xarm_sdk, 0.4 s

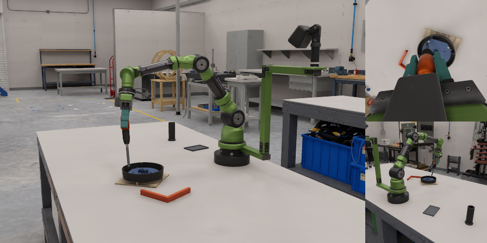R 526 27 222, 18 28 -94, -27 -91 -32, 35. Camera 932 1552 513, -39 -90 -17, -92 40 0
arm.set_servo_cartesian([525.6, 27.5, 221.5, -161.3, -5.1, -18.6])
arm.set_gripper_position(314)

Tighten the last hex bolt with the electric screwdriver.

arm.set_servo_cartesian([496.2, 24.6, 282.2, -176.8, -8.4, -23.9])
arm.set_gripper_position(0)
